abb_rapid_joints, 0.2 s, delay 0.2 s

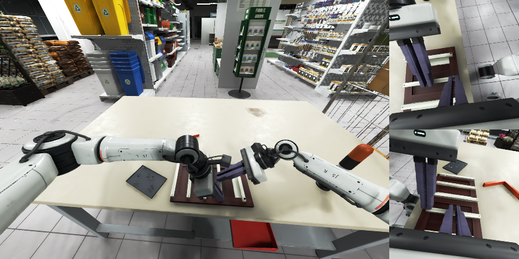R joints 50 46 -61 93 -76 60 -62, 468 -79 38, 0 75 -66, 100 0 0, 9. L joints 76 22 -92 104 -101 61 -7, 389 -70 39, -1 -43 -90, -100 -1 1, 6. Torso joints 301. Base. Head 4 38. Camera 155 6 523, 79 5 -61, 7 -100 0
T_ROB_R: MoveAbsJ [49.5,46.1,-61.4,93.3,-75.7,60.1,-61.8], vmax, fine, tool0;
T_ROB_R: g_MoveTo 8.9;
T_ROB_L: MoveAbsJ [76.2,21.5,-91.8,104.4,-100.7,61.3,-6.9], vmax, fine, tool0;
T_ROB_L: g_MoveTo 6.2;
Set_torso [301.3];
Set_base [0.0,0.0,0.0];
Set_head [4.0,37.9];

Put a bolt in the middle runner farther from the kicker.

T_ROB_R: MoveAbsJ [49.5,46.0,-61.6,93.1,-75.9,60.2,-61.7], vmax, fine, tool0;
T_ROB_R: g_MoveTo 9.4;
T_ROB_L: MoveAbsJ [69.3,30.1,-89.6,107.9,-101.2,49.3,-14.6], vmax, fine, tool0;
T_ROB_L: g_MoveTo 0.4;
Set_base [0.1,-0.2,0.0];
